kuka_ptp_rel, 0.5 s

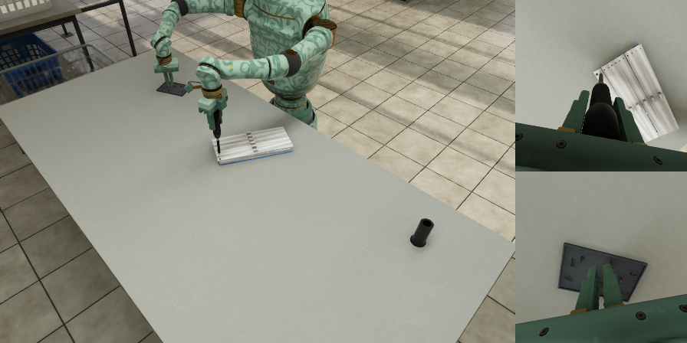R joints 101 53 -101 95 -123 99 -42, 532 -317 58, -5 -5 -100, 82 -58 -1, 8. L joints 105 22 -79 45 126 -123 -6, 677 244 190, 0 0 -100, -95 -30 0, 34. Torso joints 223. Base. Camera 1275 1115 965, -48 -53 -70, -73 68 -1

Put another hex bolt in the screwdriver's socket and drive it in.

R: PTP_REL {A1 0.47, A2 -2.54, A3 -7.18, A4 -9.23, A5 -3.21, A6 8.48, A7 -1.44}
R: GRIP(8.8)
L: PTP_REL {A1 -0.72, A2 -0.06, A3 0.15, A4 -0.39, A5 -1.02, A6 0.95, A7 -0.95}
L: GRIP(24.4)
